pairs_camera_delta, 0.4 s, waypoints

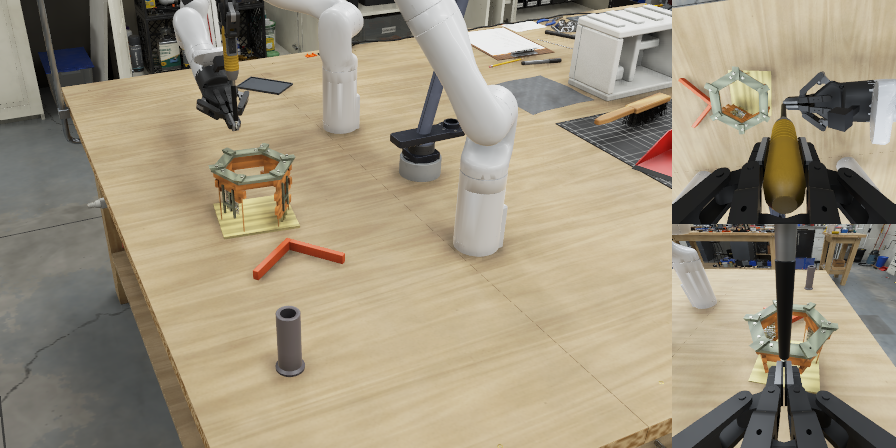R -229 -230 1669, 41 78 -48, -89 23 -38, 1. L -219 -378 1554, 0 86 52, -31 -49 81, 30. Camera 827, 0 -86 -51

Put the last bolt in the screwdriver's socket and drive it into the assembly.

R: position x=+0 y=+0 z=+0 grip=-1 | L: position x=+0 y=+4 z=+3 grip=-30
